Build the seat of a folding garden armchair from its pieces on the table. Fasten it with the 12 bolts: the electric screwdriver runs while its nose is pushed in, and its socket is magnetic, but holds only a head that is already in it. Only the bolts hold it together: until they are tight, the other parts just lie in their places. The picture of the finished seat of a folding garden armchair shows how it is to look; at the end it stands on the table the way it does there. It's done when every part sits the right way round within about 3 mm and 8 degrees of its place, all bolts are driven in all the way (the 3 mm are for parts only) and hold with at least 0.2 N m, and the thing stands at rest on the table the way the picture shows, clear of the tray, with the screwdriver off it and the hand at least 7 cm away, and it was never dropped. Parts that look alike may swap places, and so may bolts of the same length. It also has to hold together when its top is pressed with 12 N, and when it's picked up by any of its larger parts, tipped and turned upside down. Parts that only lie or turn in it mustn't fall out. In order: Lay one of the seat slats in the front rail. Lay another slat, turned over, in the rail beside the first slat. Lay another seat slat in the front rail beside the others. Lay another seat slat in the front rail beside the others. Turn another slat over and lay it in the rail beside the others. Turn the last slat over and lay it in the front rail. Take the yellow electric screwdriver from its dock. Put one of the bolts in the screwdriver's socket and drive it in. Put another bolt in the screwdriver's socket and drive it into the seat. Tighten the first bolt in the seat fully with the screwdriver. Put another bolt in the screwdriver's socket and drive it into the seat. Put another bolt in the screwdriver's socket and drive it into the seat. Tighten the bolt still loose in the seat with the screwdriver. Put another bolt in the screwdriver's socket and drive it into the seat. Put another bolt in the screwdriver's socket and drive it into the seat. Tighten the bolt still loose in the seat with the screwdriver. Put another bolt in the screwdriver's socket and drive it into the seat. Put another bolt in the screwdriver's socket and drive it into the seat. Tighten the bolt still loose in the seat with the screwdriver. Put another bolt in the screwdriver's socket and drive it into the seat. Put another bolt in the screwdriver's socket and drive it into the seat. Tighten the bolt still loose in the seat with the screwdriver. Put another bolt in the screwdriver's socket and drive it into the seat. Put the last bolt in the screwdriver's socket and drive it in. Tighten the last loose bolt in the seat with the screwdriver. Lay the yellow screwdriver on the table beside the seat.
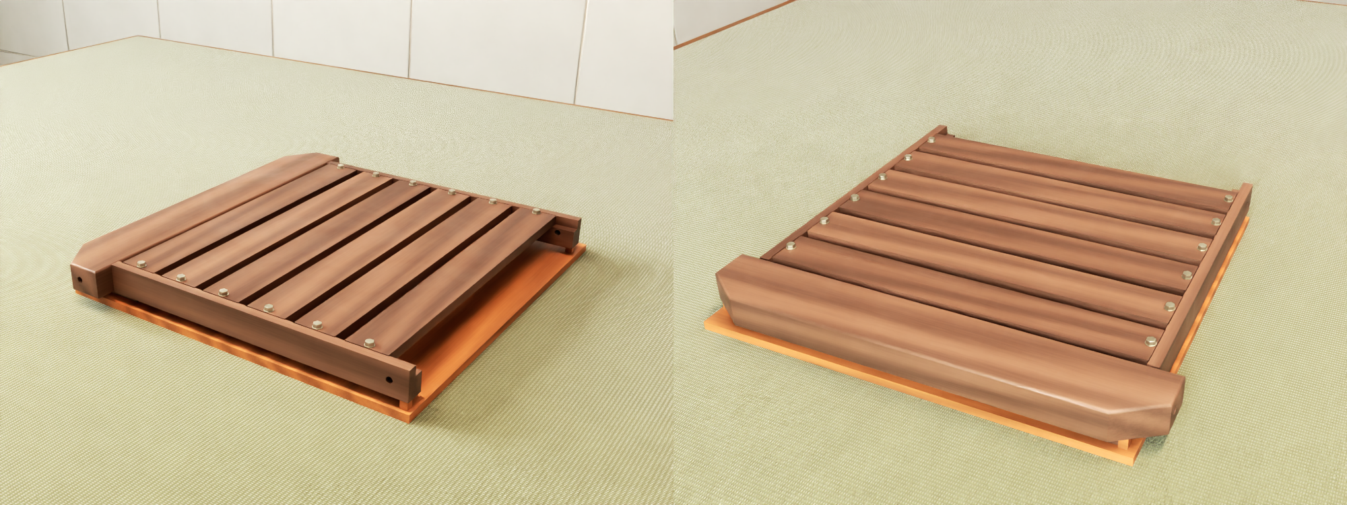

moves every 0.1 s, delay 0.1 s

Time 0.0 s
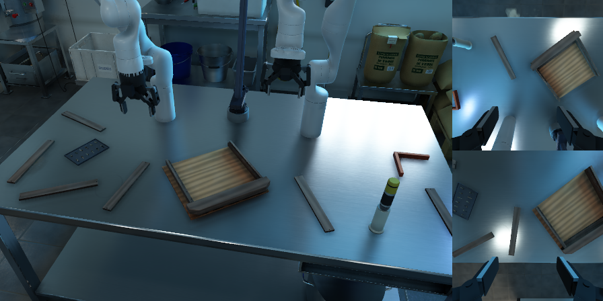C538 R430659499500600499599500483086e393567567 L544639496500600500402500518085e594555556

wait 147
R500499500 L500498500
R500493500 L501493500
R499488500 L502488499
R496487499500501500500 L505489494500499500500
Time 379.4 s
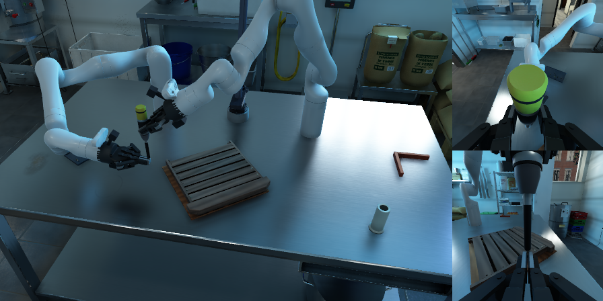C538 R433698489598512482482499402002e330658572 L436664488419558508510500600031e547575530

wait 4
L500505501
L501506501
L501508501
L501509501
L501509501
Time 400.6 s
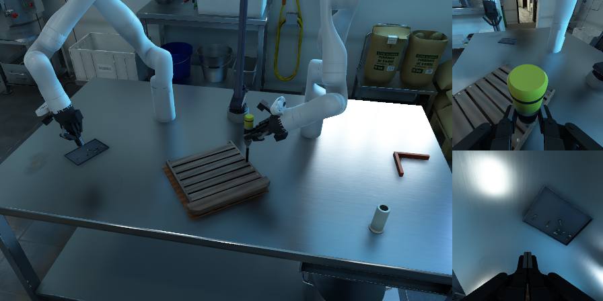C538 R365704521523597496507503600000e387571564 L520688513426558534542500591031e581570519

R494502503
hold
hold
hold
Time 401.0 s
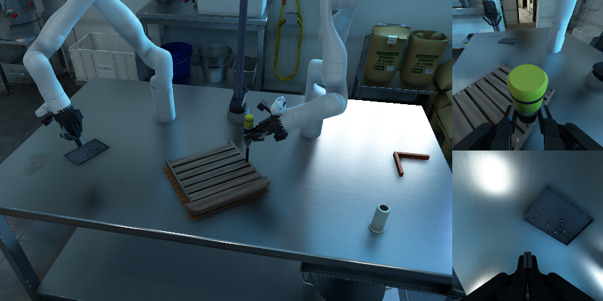C538 R364704521522597496510502599000e388571564 L520688513426558534542500591031e581570519

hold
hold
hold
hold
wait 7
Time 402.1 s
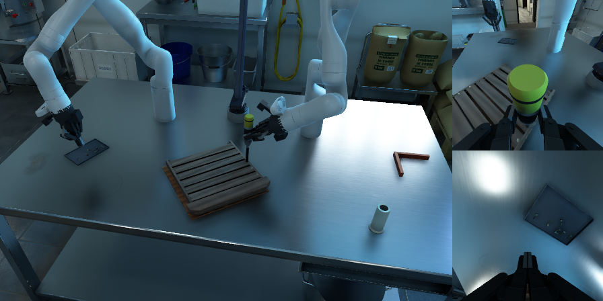C538 R364704521522597496511502599000e388571564 L520688513426558534542500591031e581570519

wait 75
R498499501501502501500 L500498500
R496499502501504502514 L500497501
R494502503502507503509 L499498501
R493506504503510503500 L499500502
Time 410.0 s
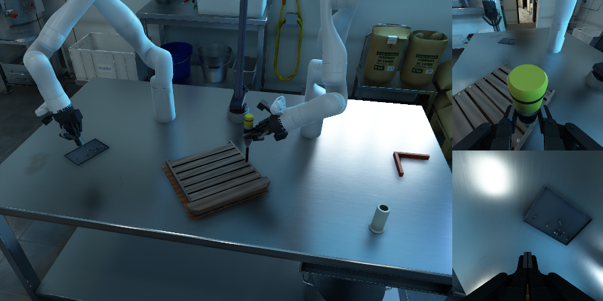C538 R363704522520598496515501599000e389571564 L520687513426558534542500591031e581570520

R493509504503513504500 L500502502
R491510505503515506500 L500503501
R493511504503516506500 L501502500
R494511504503516506500
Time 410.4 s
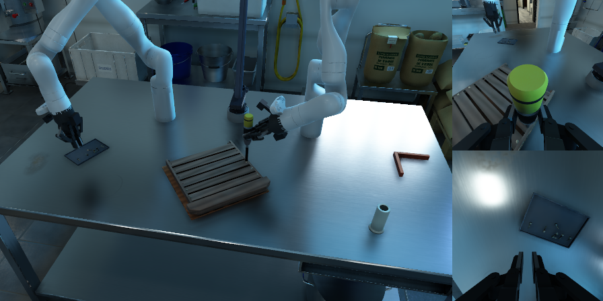C538 R359708524513599497534498594008e392571560 L520688514426558534542500591031e581570520

R496512502503516506500 L501502499
R497513501503515506500
R498513500502514506500 L501502498
R498514500502512505500 L502502498
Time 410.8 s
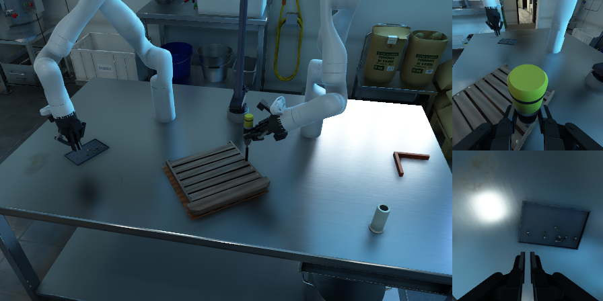C538 R358713524504600499555498584008e396573555 L520688513426557534542500591031e581570519

R499515500501507503500
R500515502 L501502498
R500512502 L501501498
R500507500 L501502497
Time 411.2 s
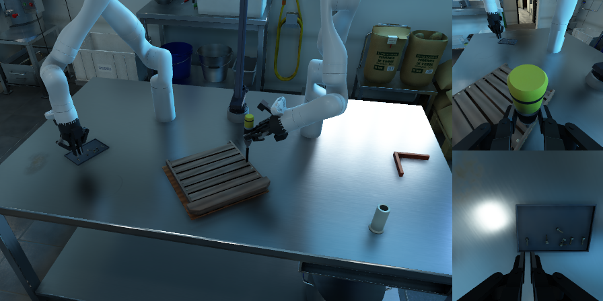C538 R357719525501600500562499579008e395576551 L520688513426557534542500591031e581571519

L501501498
L500501500
L500501501
L500502502
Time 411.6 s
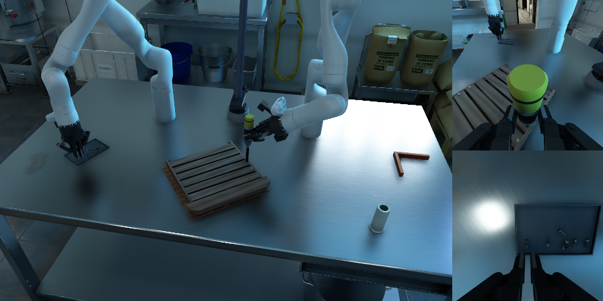C538 R357720525501600500562500579008e395576550 L520688513426557535542500591031e581571519

L501504501
L501506501
L501506500
hold
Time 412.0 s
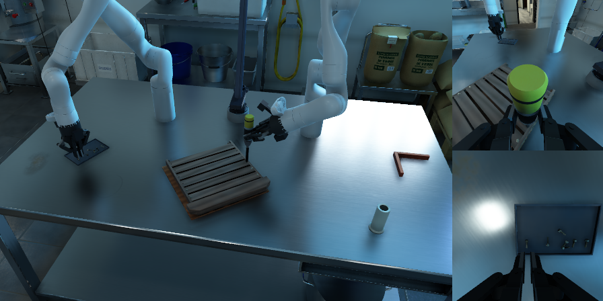C538 R357720525501600500562500579008e395576550 L520689513425557534542501591031e581571518

hold
L500504500
hold
hold
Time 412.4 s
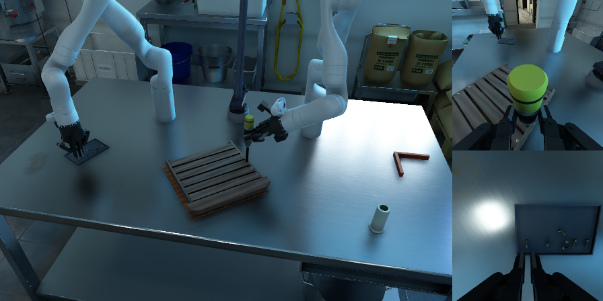C538 R357720525501600500562500579008e395576550 L520689513426557534542500591031e581571518

hold
hold
hold
hold
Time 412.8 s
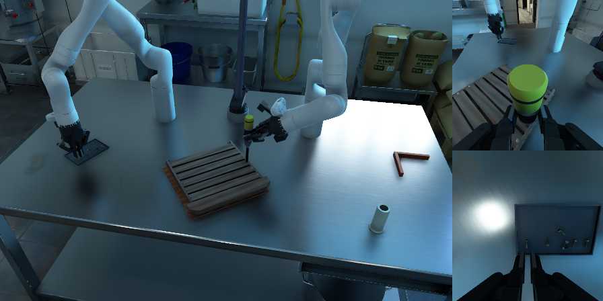C538 R357720525501600500562500579008e395576550 L520689513426557534542500591031e581571518

hold
hold
hold
hold
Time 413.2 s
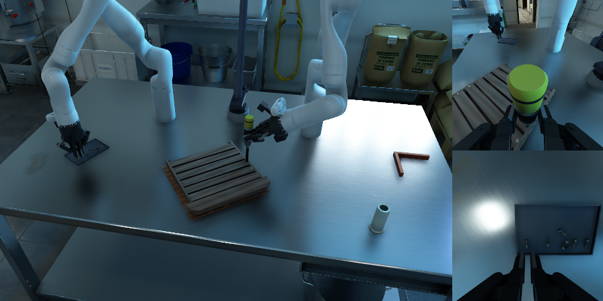C538 R357720525501600500562500579008e395576550 L520689513426557534542500591031e581571518

hold
hold
hold
hold
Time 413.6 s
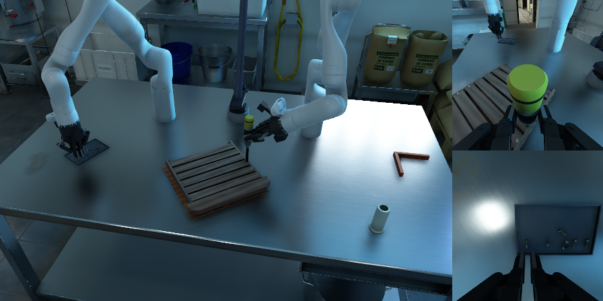C538 R357720525501600500562500579008e395576550 L520689513426557534542500591031e581571518

hold
L501503500
hold
hold
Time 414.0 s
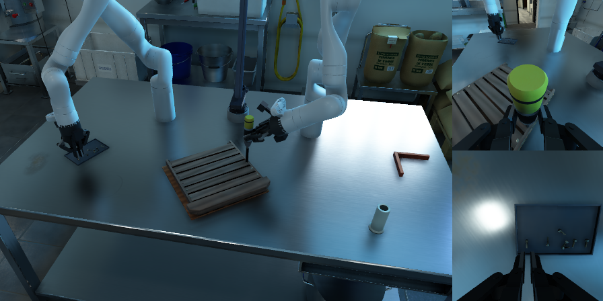C538 R357720525501600500562500579008e395576550 L520689513426557534542500591031e581571518

hold
hold
L501501500
L500499499
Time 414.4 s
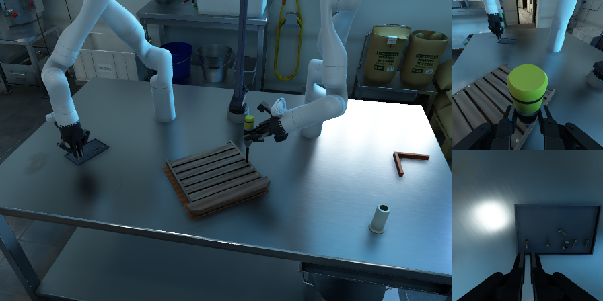C538 R357720525501600500562500579008e395576550 L520689513425557534542500591031e581571518

L500499499
hold
L500499500
hold
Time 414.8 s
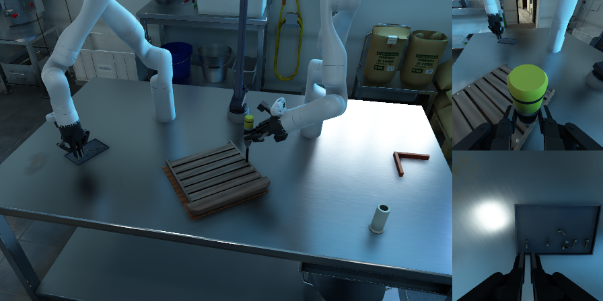C538 R357720525501600500562500579008e395576550 L520688513426557534542500591031e581571518

hold
hold
hold
hold
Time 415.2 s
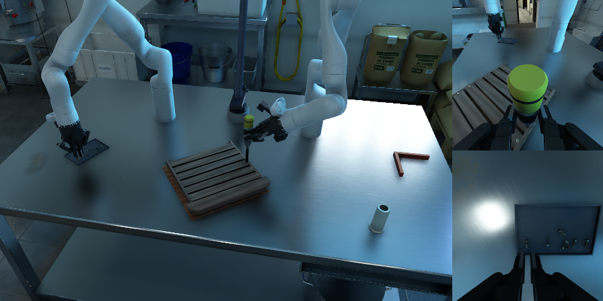C538 R357720525501600500562500579008e395576550 L520688513426558534542500591031e581571519

hold
hold
hold
hold
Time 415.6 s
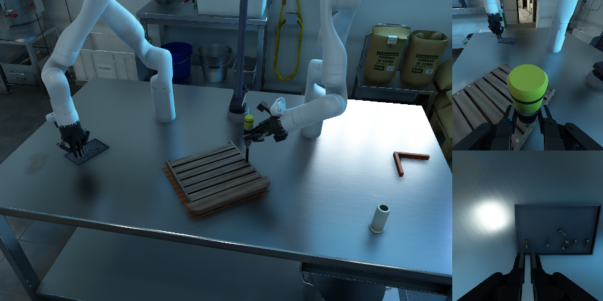C538 R357720525501600500562500579008e395576550 L520688513426558534542500591031e581571519

hold
hold
hold
hold
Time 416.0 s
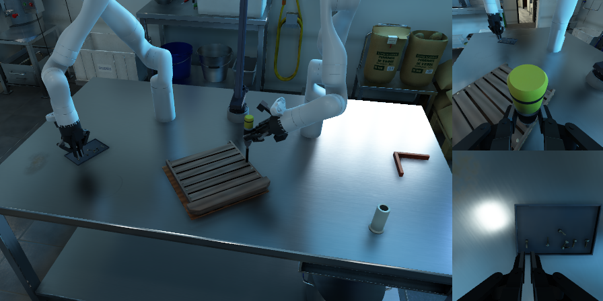C538 R357720525501600500562500579008e395576550 L520688513426558534542500591031e581571519

hold
hold
hold
hold
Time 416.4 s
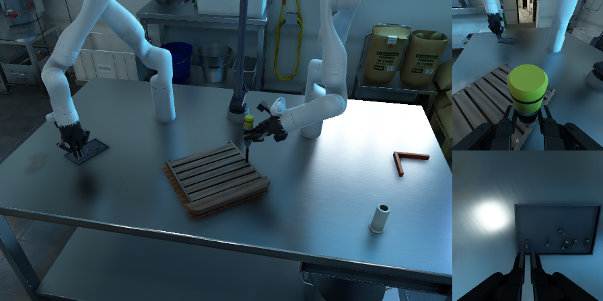C538 R357720525501600500562500579008e395576550 L520688513426558534542500591031e581571519

hold
hold
hold
hold
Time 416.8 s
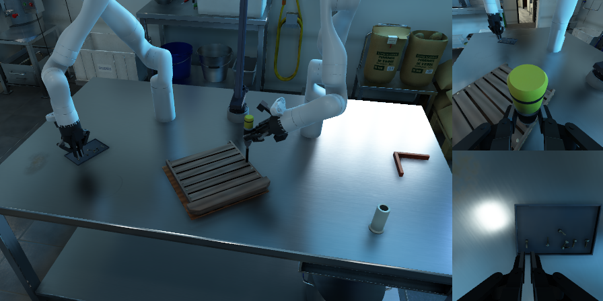C538 R357720525501600500562500579008e395576550 L520688513426558534542500591031e581571519

hold
hold
hold
hold
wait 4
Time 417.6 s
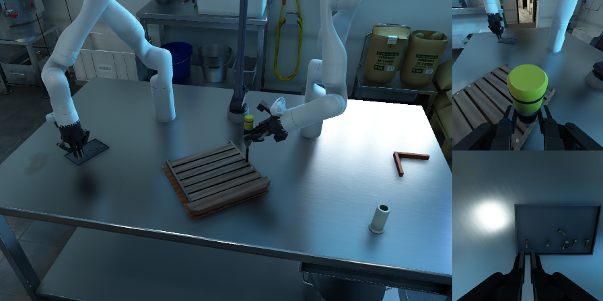C538 R357720525501600500562500579008e395576550 L520688513426558534542500591031e581571519

hold
hold
hold
hold
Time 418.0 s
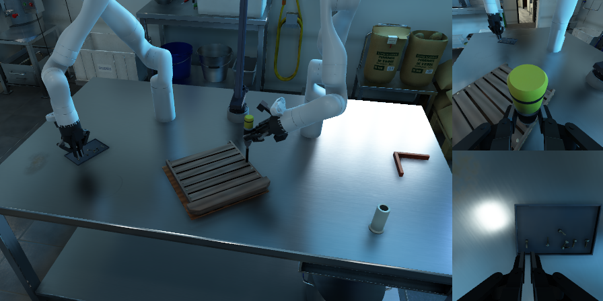C538 R357720525501600500562500579008e395576550 L520688513426558534542500591031e581571519

hold
hold
hold
hold
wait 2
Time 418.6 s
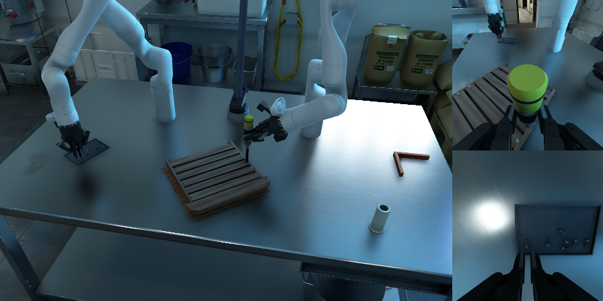C538 R357720525501600500562500579008e395576550 L520688513426558534542500591031e581571519

hold
hold
hold
hold
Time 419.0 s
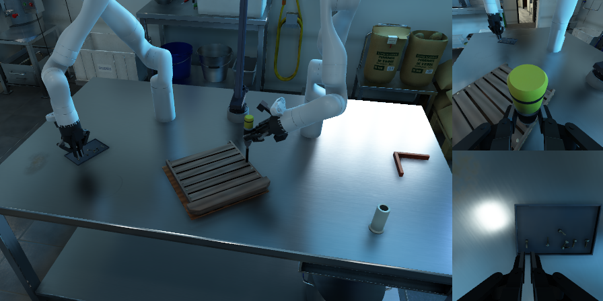C538 R357720525501600500562500579008e395576550 L520688513426558534542500591031e581571519

hold
hold
hold
hold
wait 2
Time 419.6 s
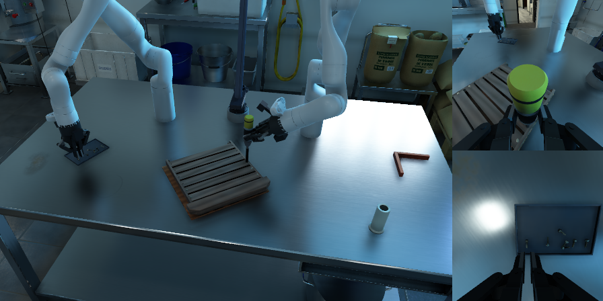C538 R357720525501600500562500579008e395576550 L520688513426558534542500591031e581571519

R499502500 L501499499
R498504500 L501498499
R497506501 L501496499
R497506501 L501495500
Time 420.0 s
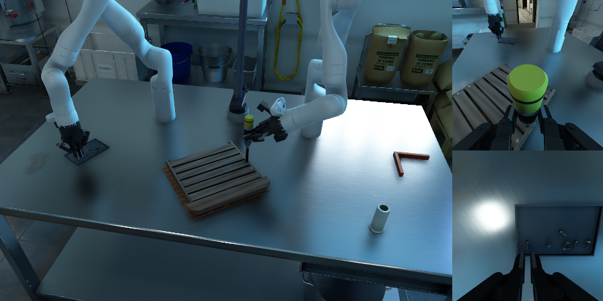C538 R357722525501600500562500579008e394577550 L520688513426557534542500591031e581571519

R498506501 L501496500
R500506501 L500499501
R501506501
R501505501
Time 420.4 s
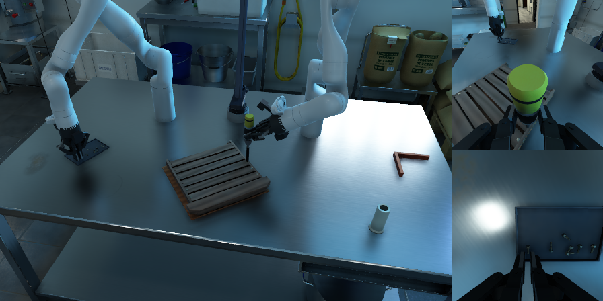C538 R356724525501600500562500579008e392578549 L520687513426558534542500591031e581570520

R500504500
R500504500
R500504500
R500504500
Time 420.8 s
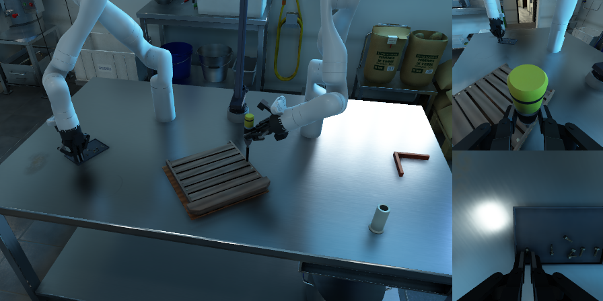C538 R356726525501600500562500579008e392579548 L520687513426558534542500591031e581570520

R500503500
R501503500
hold
R501503500500500500495
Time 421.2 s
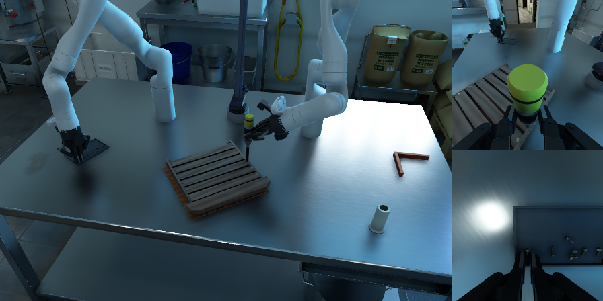C538 R356726525501600500562500579008e392579548 L520687513426558534542500591031e581570520

hold
hold
hold
R501503500500500500500
hold
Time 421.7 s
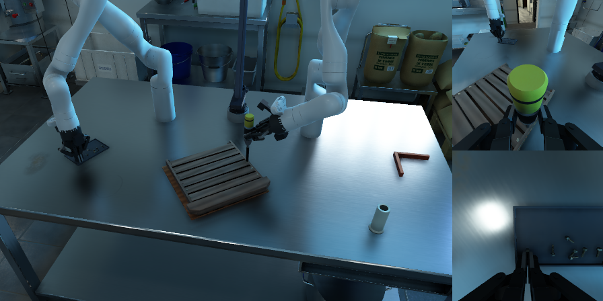C538 R356726525500600500562500579002e392579548 L520687513426558534542500591031e581570520

hold
hold
hold
hold
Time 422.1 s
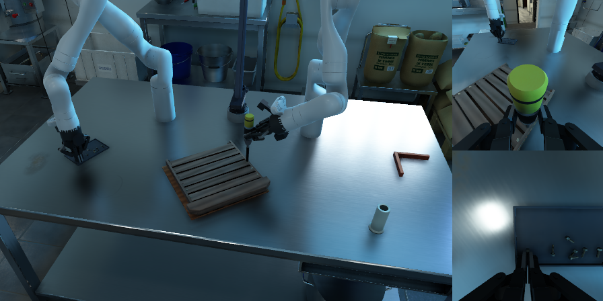C538 R356726525500600499562500579002e392579548 L520687513426558534542500591031e581570520

hold
hold
hold
hold
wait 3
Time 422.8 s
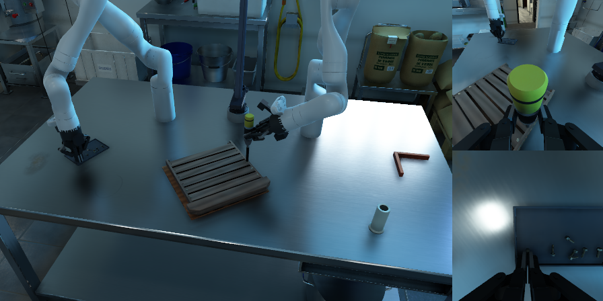C538 R356726525500600499562500579002e392579548 L520687513426558534542500591031e581570520

hold
hold
hold
hold
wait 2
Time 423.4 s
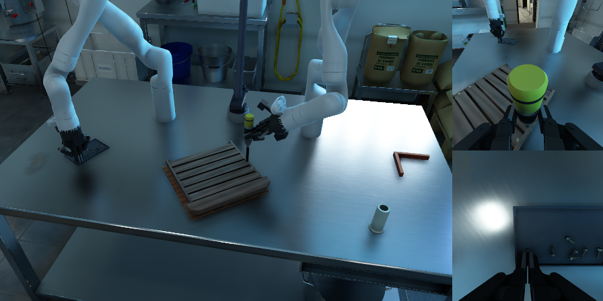C538 R356726525500600499562500579002e392579548 L520687513426558534542500591031e581570520

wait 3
R501502500 L500498500
R501501500 L500497500
R501498499 L500496499
R501494499 L499494499
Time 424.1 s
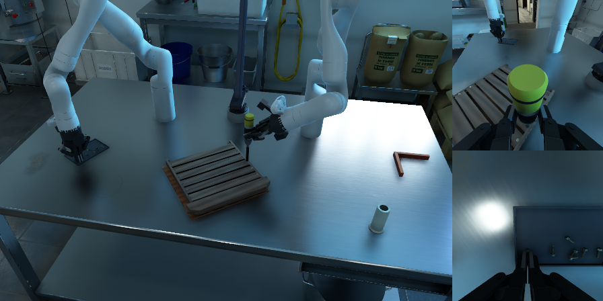C538 R356726525500600500562500579002e392579548 L520687513426558534542500591031e581570520

R500489499 L499491499
R499485500 L499487500
R500482500500499500500 L496481500
R500477499500496499500 L489475498500499500500
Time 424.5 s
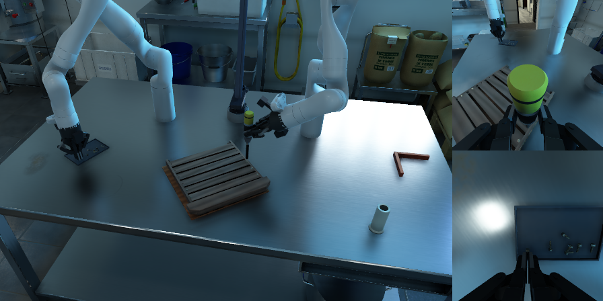C538 R356721525500600499562500579002e395576551 L520682513426558534542500591031e581567525

R502476499500492497500 L478472494500497500500
R502478499499488495500 L465474488500496500500
R504482499498484493500 L456478485500496500500
R505484497497483493500 L452481485500495501500
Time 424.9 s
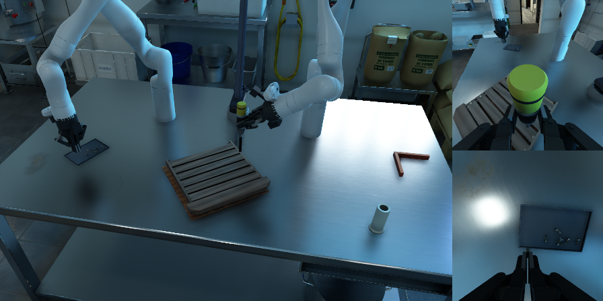C538 R357712525505600499550498586002e394572557 L509672509425558531538499593031e578563533

R507486496497483493500 L451483486499494501500
R510489494497483493500 L451485488499494501500
R512492494496482493500 L452486488499494500500
R513494493495482493500 L454487486500493500500
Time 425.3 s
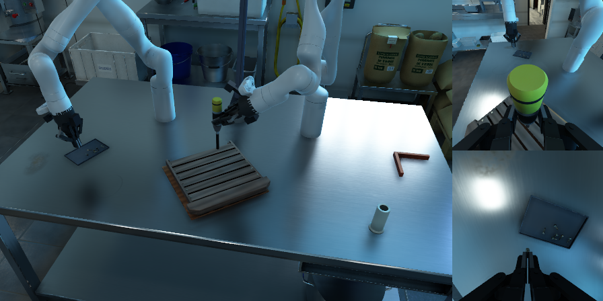C538 R361706523516599497526499596002e390571562 L488665504423558525531500595031e572563535

R512495493495483493500 L453486484500493500500
R512496492495483493500 L452486484499493500500
R511496493494483493500 L451486485499493500500
R512497494494484493500e484505508 L450486485499493501500
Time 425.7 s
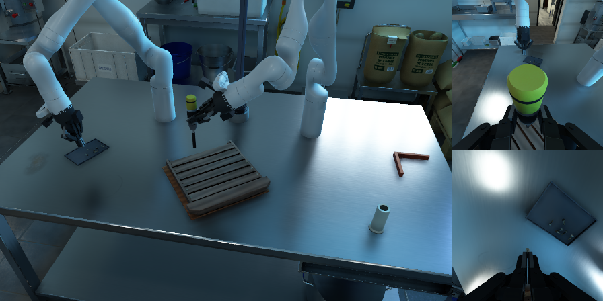C538 R366704520526596495500505600002e385572564 L468660498421559518522500597031e565565535

R512497493493484494500 L450486485499494501500
R513499493493483494500 L450487485500494500500
R512498493492484494500 L454489485500495500500
R512498494492484494500 L463495486499496500500
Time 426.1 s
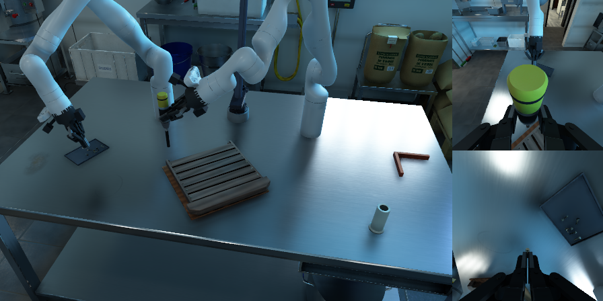C538 R371703517536593494477515596002e380574566 L447654492420559512514499599031e554569534

R511498494492484494500 L473502489499496501500
R511497494492484494500 L484509493
R511498493491485494500 L492513496
R512498493490485494500 L497510498
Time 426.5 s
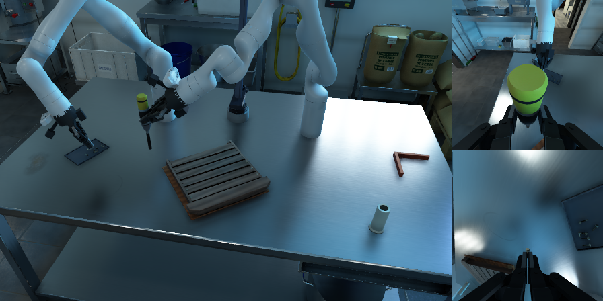C538 R376702514545589492457529586002e374577568 L437656489419559509511500599031e549573532

R512499494490485494500 L499506499
R512499494489485494500
R512499494489485494500
R510499494489486495500
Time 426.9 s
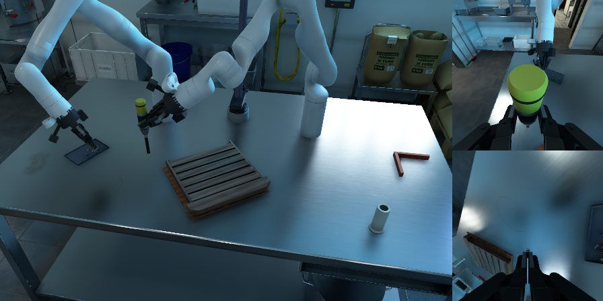C538 R382701511554584490443545568002e368581569 L436658488419558508510500599031e549573531

R510499494489486495500
R511499494488486495500
R512499495488487494500
R511498494487487495500
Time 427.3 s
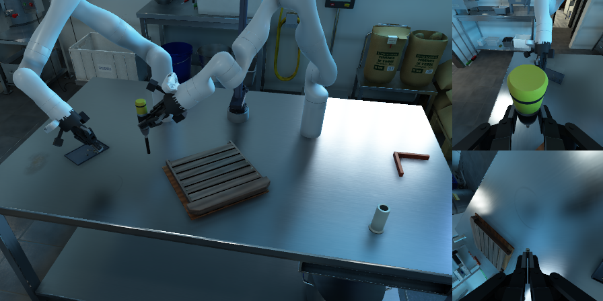C538 R386701509562578489434559546002e362586571 L436658488419558508510500599031e549573531

R511498494487487495500
R510497494487487495500
R510498494487488495500
R510499493486488495500
